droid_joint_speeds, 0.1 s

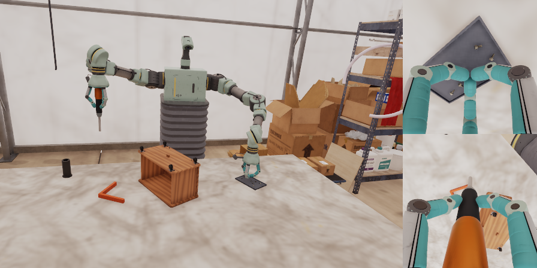R joints 117 59 -102 77 -127 129 47, 509 -464 391, 2 -2 -100, -25 97 -3, 22, tips 0 -21 145, 16 9 144, -16 9 144. L joints 79 36 -111 62 -105 73 -152, 581 320 24, -1 0 -100, -93 -37 1, 5, tips 0 11 133, 9 -5 132, -9 -5 132. Torso joints 400. Base. Camera 1876 -194 705, -93 17 -31, 16 99 6

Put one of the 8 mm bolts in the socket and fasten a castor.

[0.00, 0.00, 0.00, 0.00, 0.00, 0.00, 0.00, 0.95, 0.000, 0.000, 0.000, 0.000, 0.000, 0.000, 0.000, 0.000, 0.000, 0.01, -0.02, 0.01, 0.00, -0.02, 0.04, 0.27, 0.97, 0.000, 0.000, 0.000, 0.000, 0.000, 0.000, 0.000, 0.000, 0.000, 0.000, 0.000, 0.000, 0.00]
